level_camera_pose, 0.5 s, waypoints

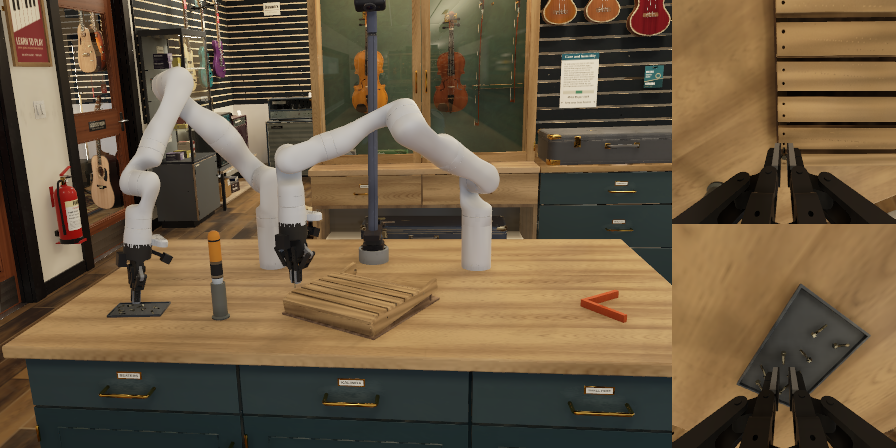R -579 588 1641, -13 99 -8, 51 0 -86, 10. L -129 530 1591, 0 100 0, 78 0 -62, 6. Camera 633, -1 24 97, 100 4 0
R355647660487599492551500414010 L468633648500600500578500438006

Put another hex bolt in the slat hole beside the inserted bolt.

R355650660 L468634648501600500579499438006
